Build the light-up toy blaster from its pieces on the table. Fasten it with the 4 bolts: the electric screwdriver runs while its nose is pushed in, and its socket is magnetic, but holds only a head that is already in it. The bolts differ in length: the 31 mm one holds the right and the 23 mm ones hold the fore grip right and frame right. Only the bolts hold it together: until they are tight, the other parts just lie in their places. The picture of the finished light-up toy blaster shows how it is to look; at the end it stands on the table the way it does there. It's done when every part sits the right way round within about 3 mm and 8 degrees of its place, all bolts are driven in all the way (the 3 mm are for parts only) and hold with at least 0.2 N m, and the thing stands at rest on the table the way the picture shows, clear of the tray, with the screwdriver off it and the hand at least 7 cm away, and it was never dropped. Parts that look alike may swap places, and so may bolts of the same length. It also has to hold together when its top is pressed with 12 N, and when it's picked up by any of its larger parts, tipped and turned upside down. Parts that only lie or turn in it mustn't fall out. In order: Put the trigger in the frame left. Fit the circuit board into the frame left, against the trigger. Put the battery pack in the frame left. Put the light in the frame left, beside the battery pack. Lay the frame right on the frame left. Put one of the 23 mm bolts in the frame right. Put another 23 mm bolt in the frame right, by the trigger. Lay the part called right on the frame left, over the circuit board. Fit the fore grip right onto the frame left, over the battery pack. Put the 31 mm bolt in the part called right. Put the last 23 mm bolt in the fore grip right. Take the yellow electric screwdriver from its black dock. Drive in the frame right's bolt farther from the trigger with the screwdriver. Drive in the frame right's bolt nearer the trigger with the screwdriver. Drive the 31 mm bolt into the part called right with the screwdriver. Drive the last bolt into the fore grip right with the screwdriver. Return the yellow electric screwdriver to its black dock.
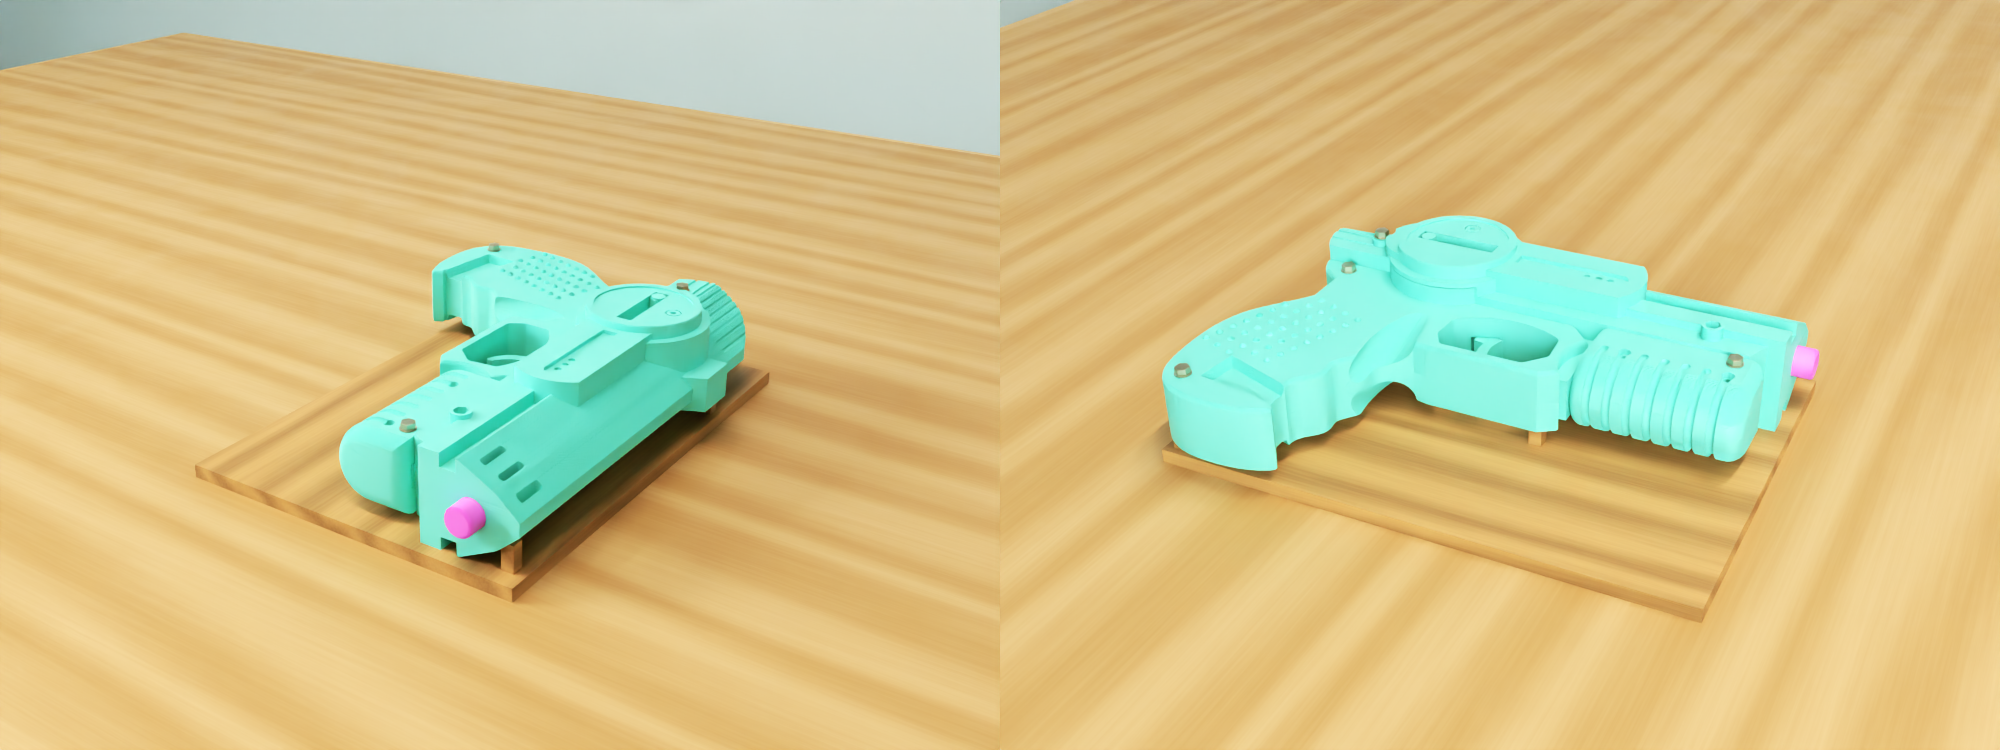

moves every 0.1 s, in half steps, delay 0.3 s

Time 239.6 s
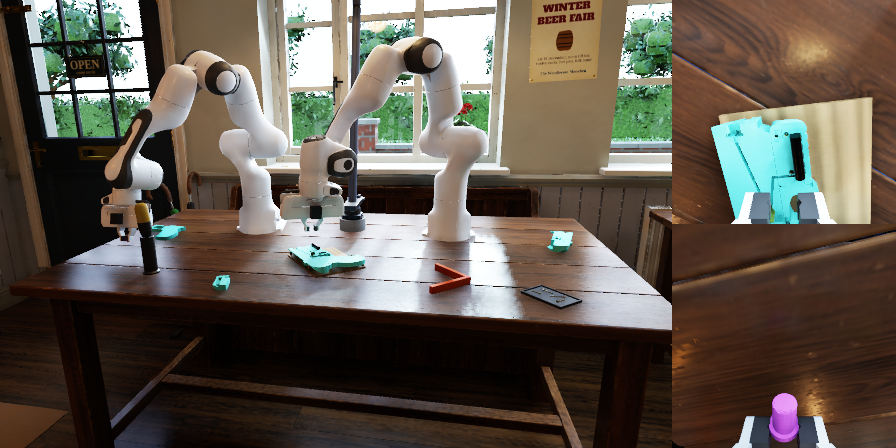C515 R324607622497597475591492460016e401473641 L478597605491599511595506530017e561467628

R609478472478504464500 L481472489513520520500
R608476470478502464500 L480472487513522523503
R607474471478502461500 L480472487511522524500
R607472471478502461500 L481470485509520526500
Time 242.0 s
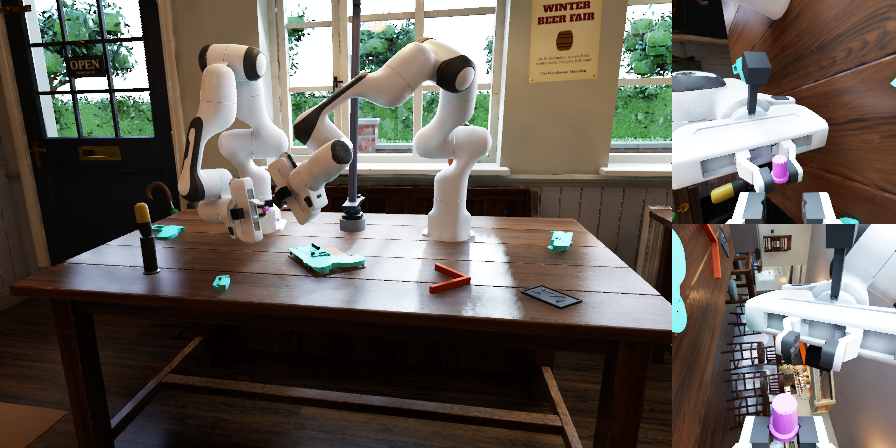C515 R445576588577486437486401504016e418467644 L455571589434555551549583473023e575476600

hold
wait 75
L497502502
L492504506
L487508513499500498500
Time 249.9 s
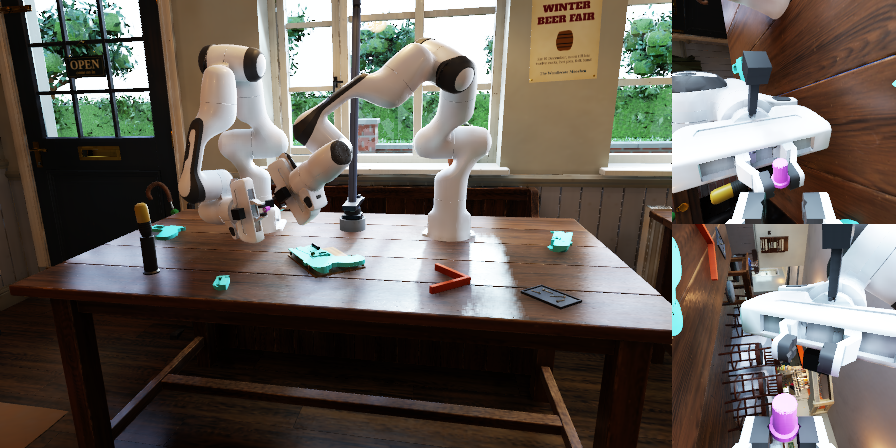C515 R445576588577486437485401505016e418468644 L455572590434555551549583473023e575476600

L481512515
L478514517499500498500
L479516516499500498500
L482514516
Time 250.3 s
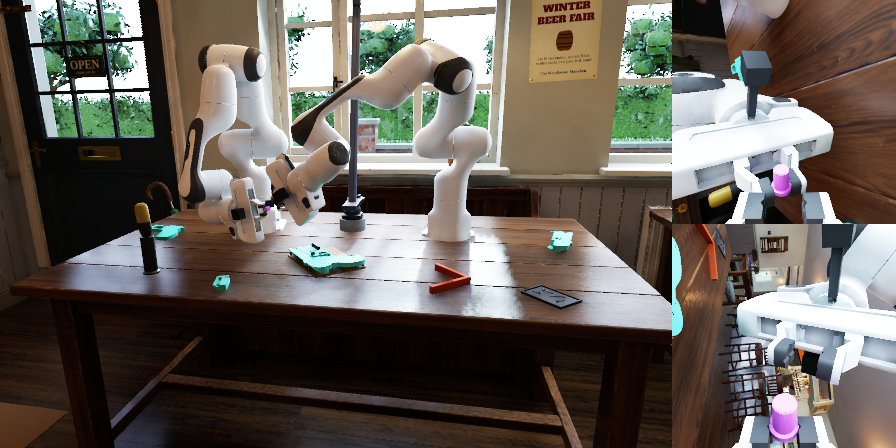C515 R445576588577486437485401505016e418468644 L453573591435556551549583473023e574477600

L486512511
L489506506
L494504505
hold
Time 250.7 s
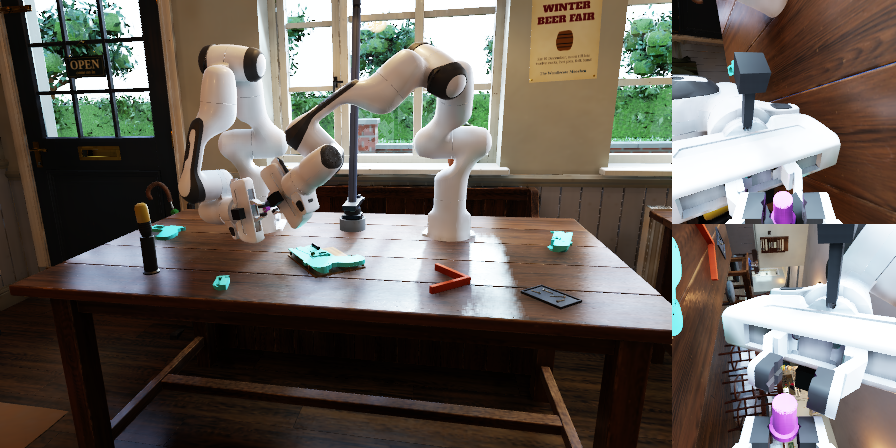C515 R445576588577486437486401505016e418467644 L448576595435557551550582472023e570480598

hold
L500500500500500500478
hold
hold
hold
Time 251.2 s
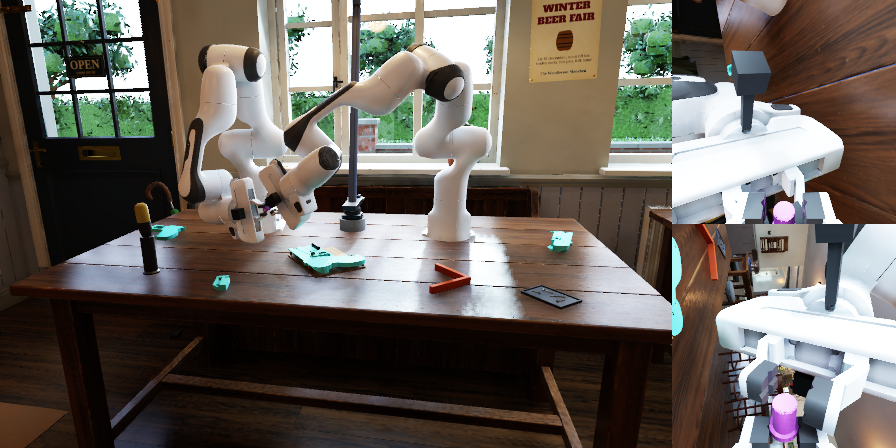C515 R445576588577486437485401505016e418468644 L447577595435557551550582472023e569481598

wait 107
R502500499500500500504
hold
R500500500500500500514
R500500500500500500506
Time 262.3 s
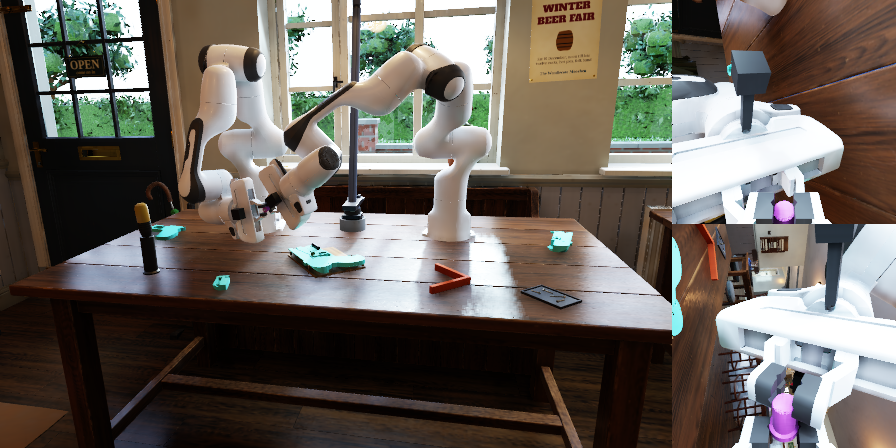C515 R445576588577486437485401505016e418468644 L447577595435557551550582472012e569481598

R498502501500500500495
R494502505
R487502510
R479502516
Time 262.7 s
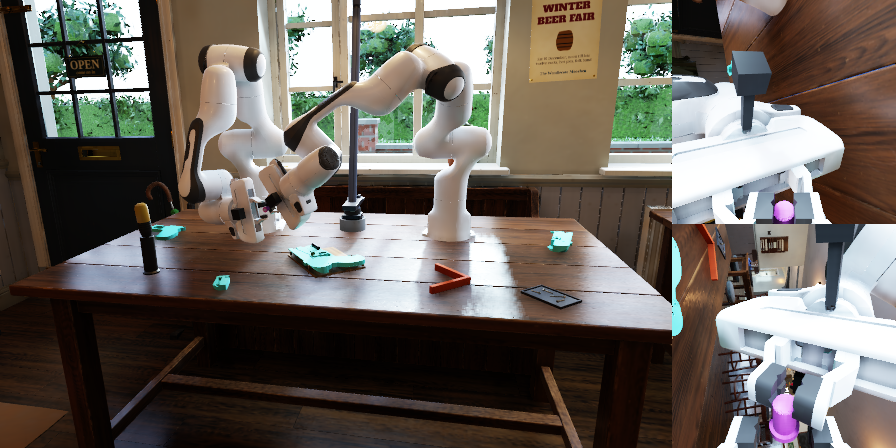C515 R445576588577486437485401505030e418468644 L447577595435557551550582472012e569481598

R473504521 L501502502499498498500
R465506527 L502508506500494493500
R462508532500498503500 L503514513499488486500
R463510531500494507500 L504522522499480478500
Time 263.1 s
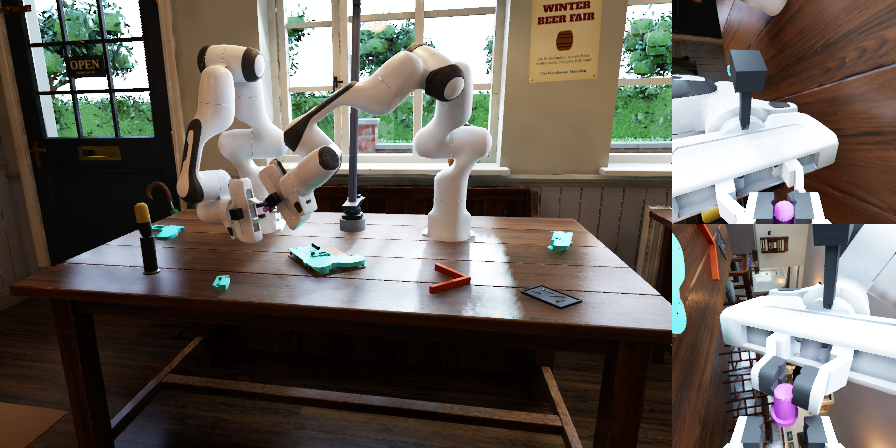C515 R443577590577486437485401505024e416468644 L447577595435557551550582472012e569481598

R469514526500486513500 L507528530497474472500
R480516520499478518500e501498502 L512536536494468466500
R491520517499470526500 L516542533492460463500
R499520516500464533500 L519542531492456466500
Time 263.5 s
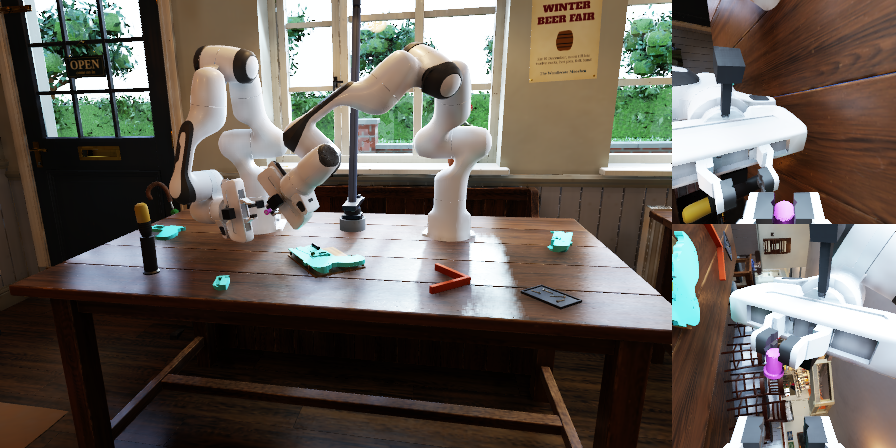C515 R434579597579489439489401504024e411468644 L448580598437564544562575478012e565478603

R501522512500458536500 L522540529490454470500
R502522509498456537500 L527540525488452474500
R502524509498454537500 L527542522486450478500
R502522509498454534500 L531542517482450483500
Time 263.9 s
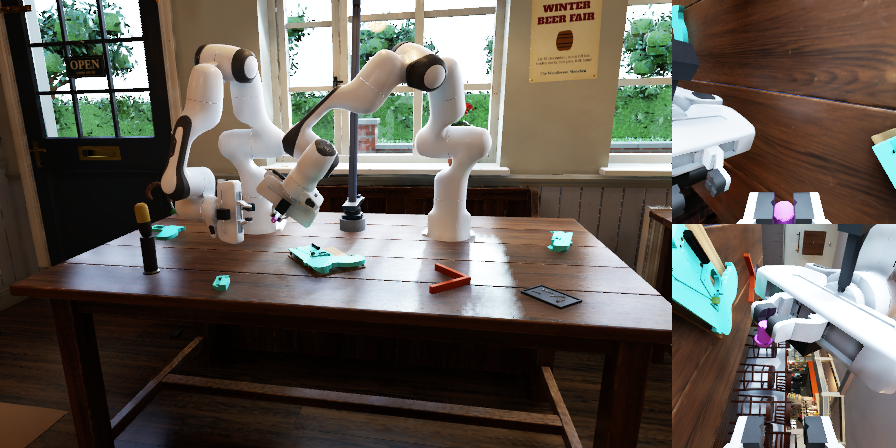C515 R432582600589503454505400504024e413467646 L451588604444579527581559494012e559475612

R503522510499454531500 L533544513483450488500
R503522510499452531500 L529544508484456492500
R503522510499452531500 L523544507486466495500
R502520509499456526500 L514540505488478497500
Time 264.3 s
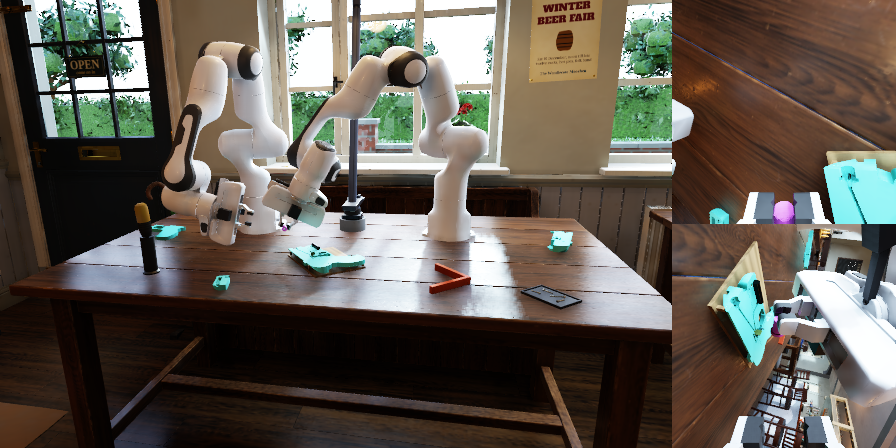C515 R432588603595528488530405511024e417465648 L458597609453589498586546524012e548475630

R500516507499462521500 L510536503493486498500
R501512504499472516500 L504526502
R501508502500482510500 L503516500
hold
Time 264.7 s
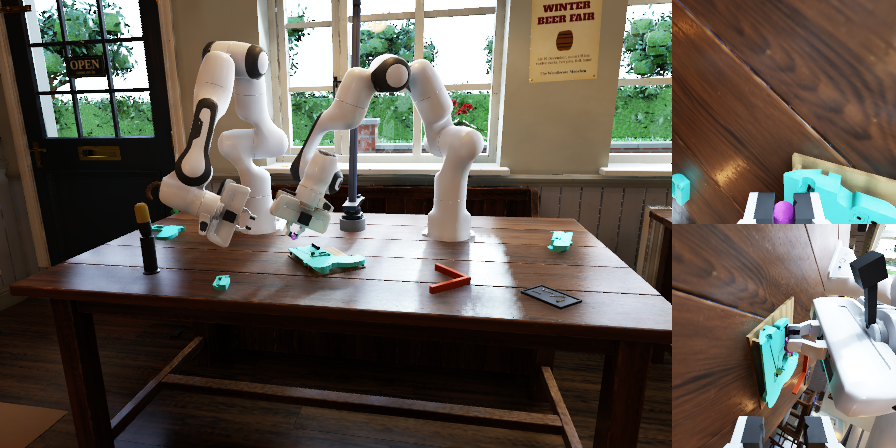C515 R433592605588545514541412522024e420465648 L461605611458589482581546538012e541479635

hold
hold
L500500500
hold
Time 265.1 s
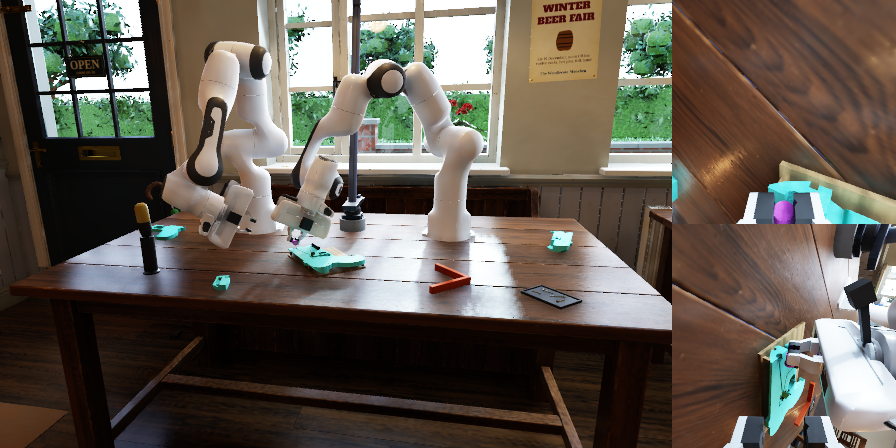C515 R433594606582551526544415529024e422465647 L462609611459589480580546540012e539482634

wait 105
L500504500
L500506500501502502500
L500508500502504503500
L499508498504504505500
L497510500504504505500
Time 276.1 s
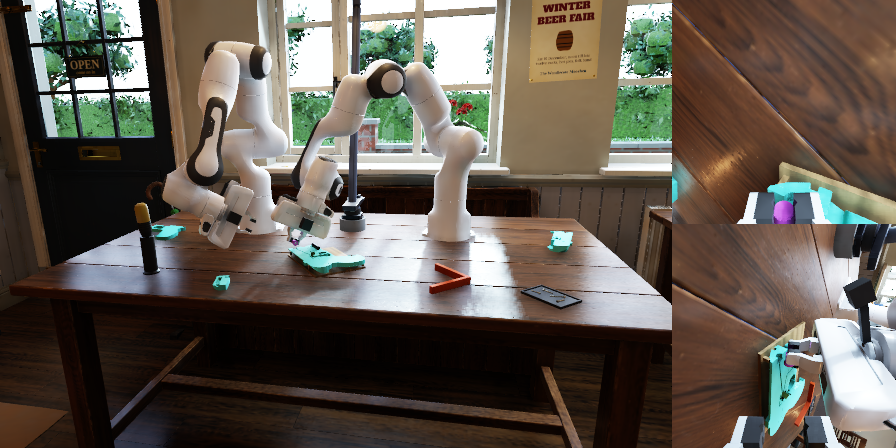C515 R433594606582551526544415529024e422465647 L462610611459589481580546539012e539483633

L499508498504504505500
hold
hold
L500502500
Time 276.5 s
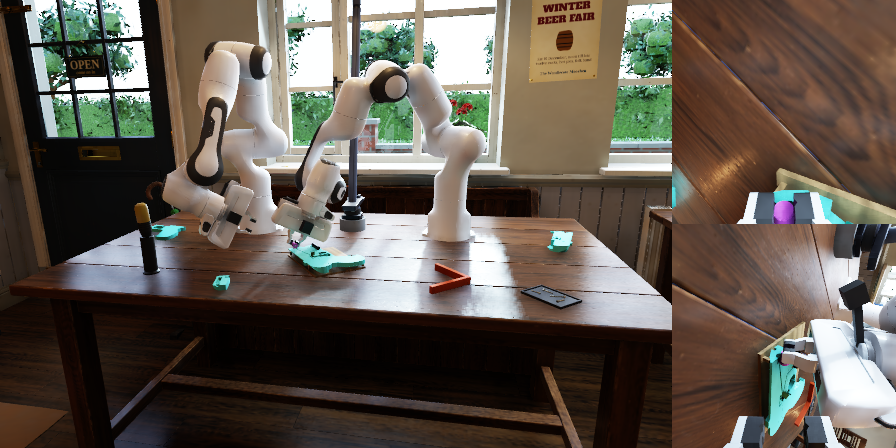C515 R433594606582551526544415529024e422465648 L462611611456588483580547538012e539484627

L502502499
L502502499
L502504499
hold
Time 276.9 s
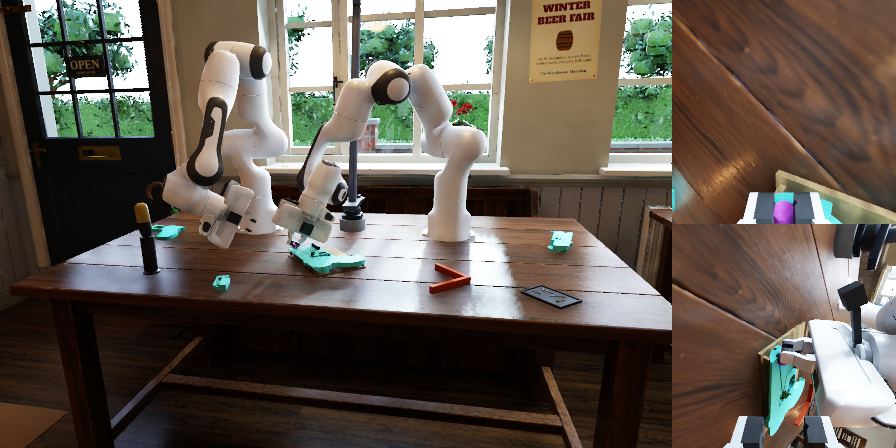C515 R433594606582551526544415529024e422465647 L462612610455588484579547538012e540485624

L500504500
hold
L500502500
hold
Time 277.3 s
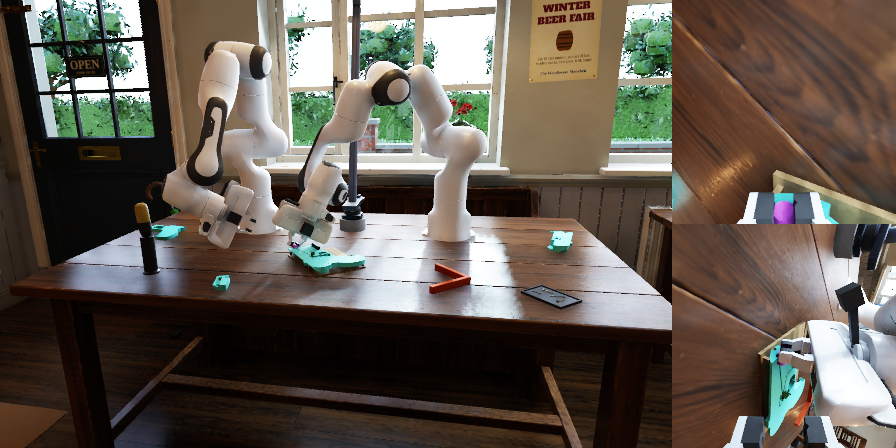C515 R433594606582551526544415529024e422465647 L462612610455588484579548538012e540486623

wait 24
L500502500
L498504501500500500514
L498504501500500500507
hold
hold
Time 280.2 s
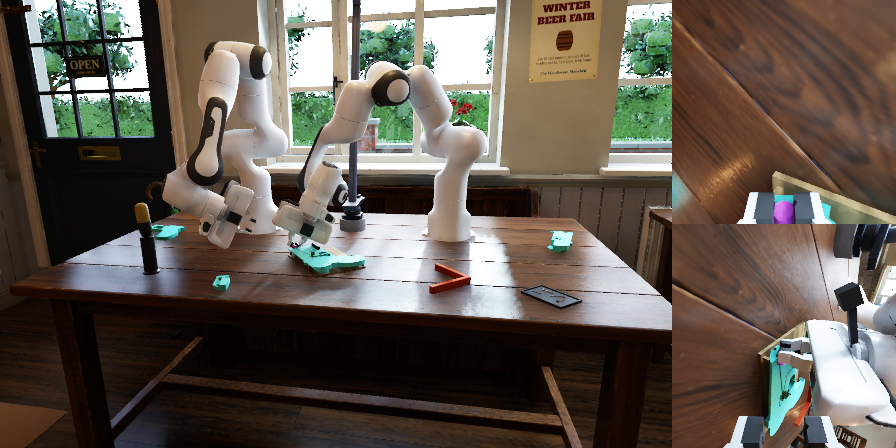C515 R433594606582551526544415529024e422465647 L462613610455588484579548538012e540486623

hold
hold
hold
hold
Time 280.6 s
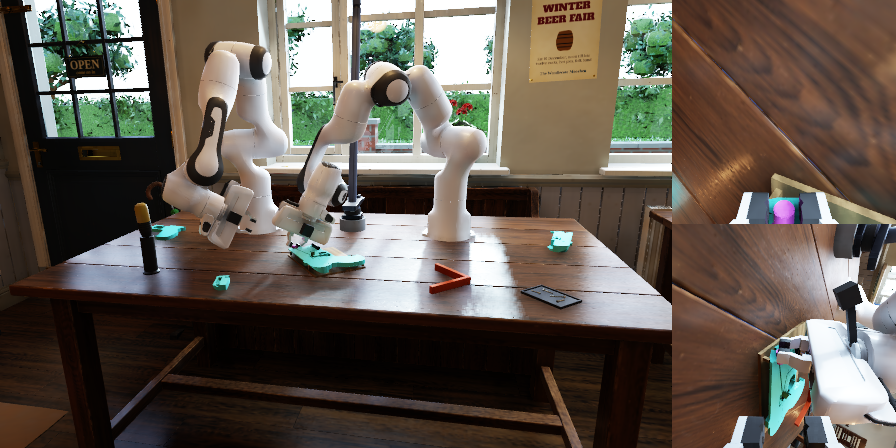C515 R433594606582551526544415529024e422465647 L462613610455588484580547538019e539486623

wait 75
R490500500496498501500 L501498502
R477500503492498503500 L504494502
R456500501484500505500 L507486502
R434500500478500507500 L508480504e514484499
R416498502470500510500 L512474506
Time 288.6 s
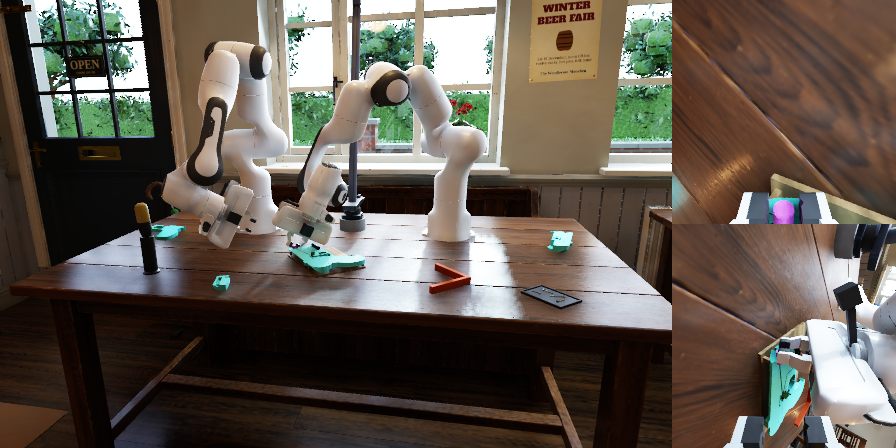C515 R431594606581552526545416531024e421465648 L462613611455588484580547538019e540486623

R404498506467500513504 L516470505
R399498512465498514500 L513472507
R395498517467496516510 L511478504
R394496523469496519500
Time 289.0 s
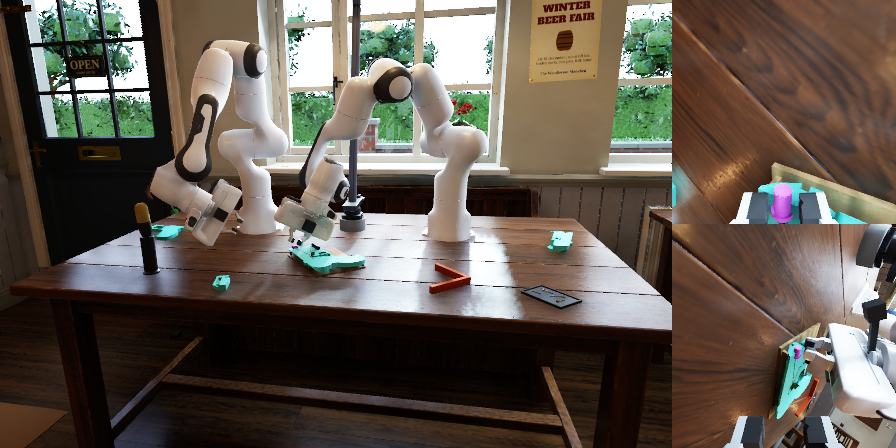C515 R417593606578561515549426545024e416462653 L465608611455588484579548538019e543481624

R395496530472494519522
R398498538473494521500 L500500500
R403500544476492521525
R408500551480492523500
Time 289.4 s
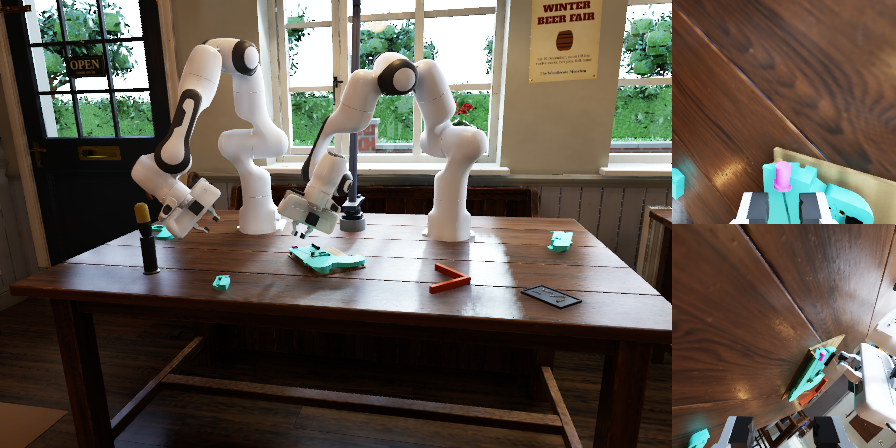C515 R394593611570571501555445563043e410460660 L467605612455588484579548538019e545479626

R411500555483492523508
R412500560484490522500
R413500564487488523500
R418500570490488523500
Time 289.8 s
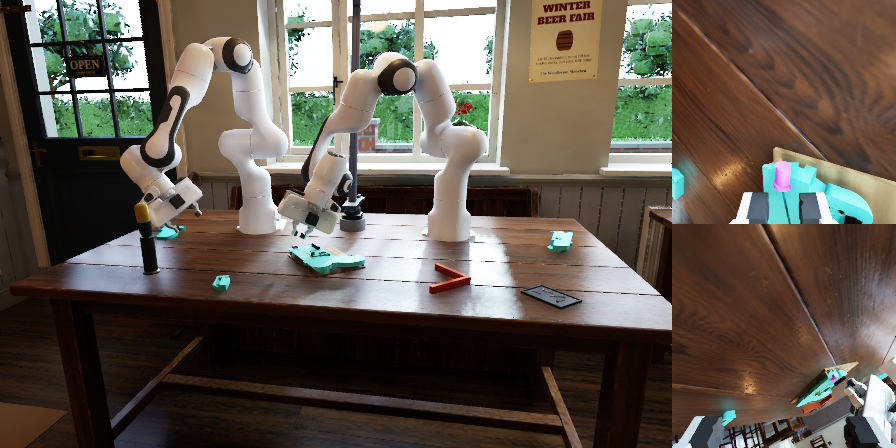C515 R374593620559580491558466574080e406458668 L467604612455588484579548538019e545479626

R422500575490490523500
R426498582491488522500
R432496585496488521500
R437496589499488521500
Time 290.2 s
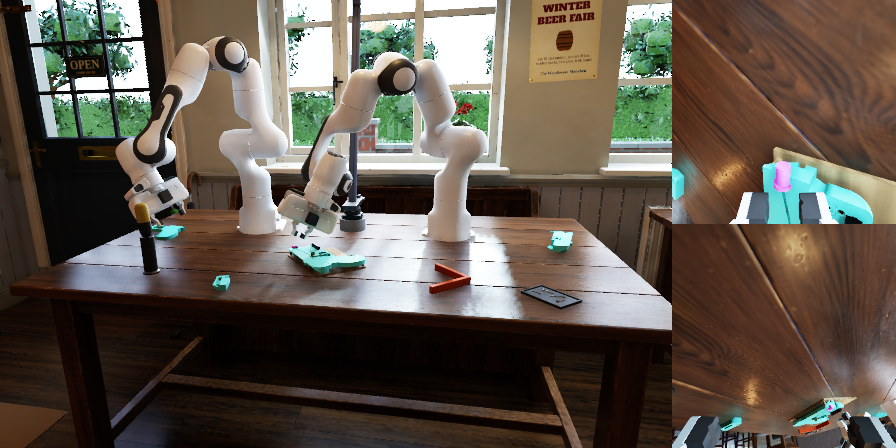C515 R358593632548587487556481581080e404458672 L467604612455588484579548538019e545479626

R444500591500486520500
R449500592500486520500
R452498592502486519500
R460498586502488516500
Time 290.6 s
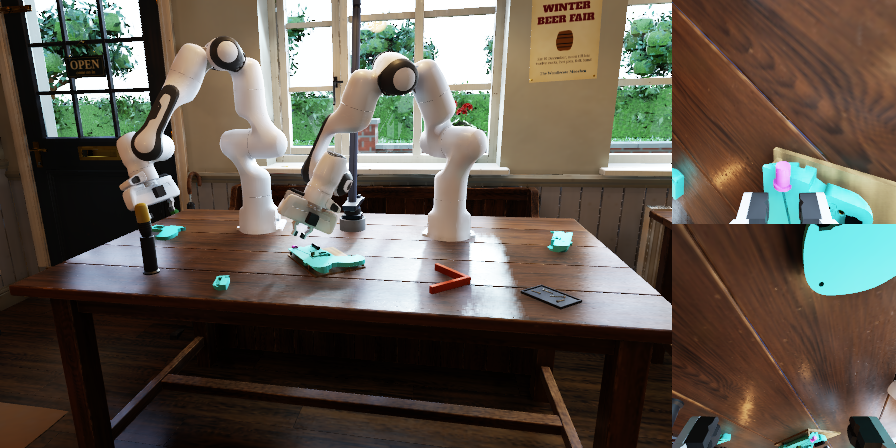C515 R344592650535592486550494586080e402457679 L467604612455588484579548538019e545479626

R470500576504490512500
R478500557504492509500
R485500539503496508500
R491502522
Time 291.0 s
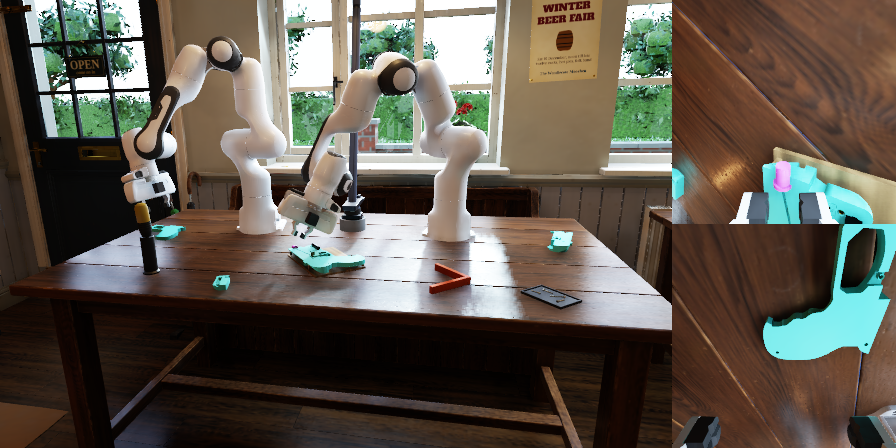C515 R334592669525596489541500591080e402457685 L467604612455588484579548538019e545479626

R498502507501500502500
hold
hold
R500500500
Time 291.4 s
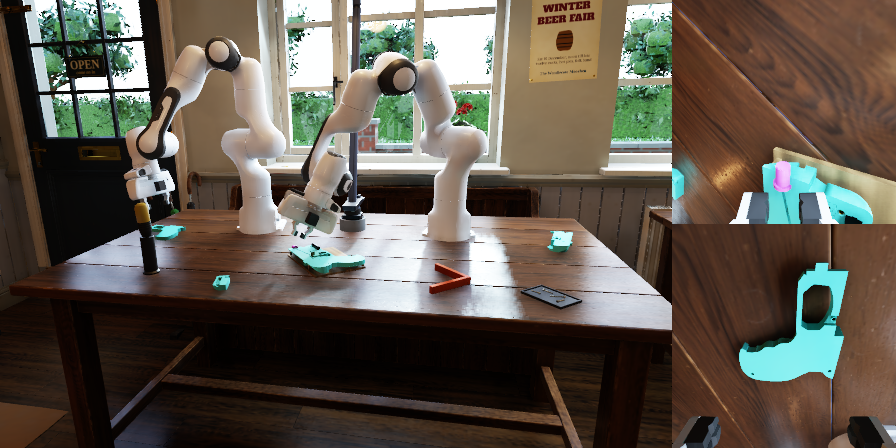C515 R330592679520598491538501593080e401457686 L467604612455588484579548538019e545479626

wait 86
R500502500500502500500
R502504499503506500500
R504506495504516502500
R505512494506526501500
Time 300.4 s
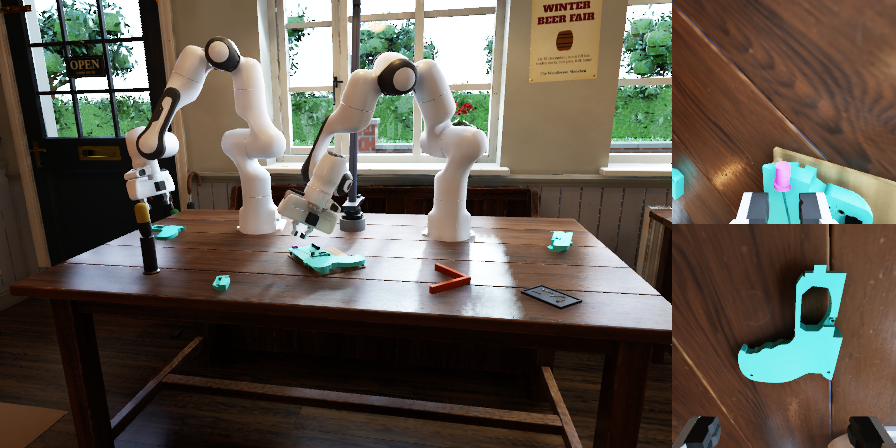C515 R330592679520598492538500593080e401457686 L467604612455588484579548538019e545479626

R507516492507536502500
R508520491510544503500e495504464
R509522488511550504500
R510524487511550504500
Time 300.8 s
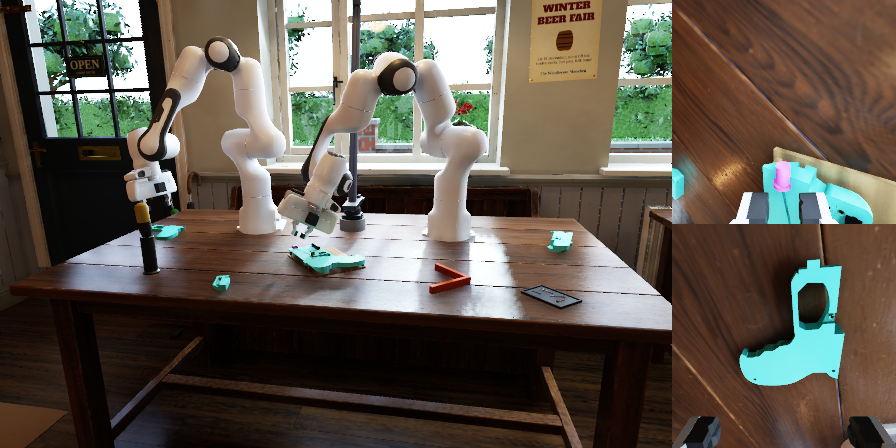C515 R331594678518598492551497586080e401457684 L467604612455588484579547538019e545479626

R511524489508552504500
R511524489508552504500
R510522490508552504500
R510522487508550504500
